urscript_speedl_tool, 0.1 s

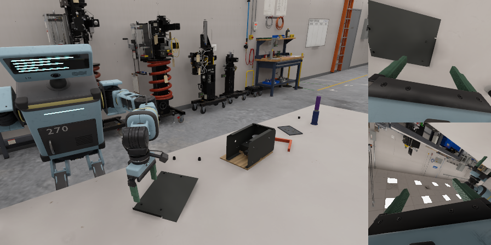R -603 344 491, 90 -5 -44, 39 57 72, 110. L -157 499 686, 4 99 10, -38 10 -92, 110. Base. Camera 624, -1 35 94, 100 4 0

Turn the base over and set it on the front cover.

speedl(in_tool([-0.111, -0.007, 0.090, 0.29, -0.68, -0.92]), a=5) # right
rq_move(0) # right
speedl(in_tool([0.000, 0.000, 0.000, 0.00, 0.00, 0.00]), a=5) # left
rq_move(0) # left
set_base([0.000, 0.000, 0.00])
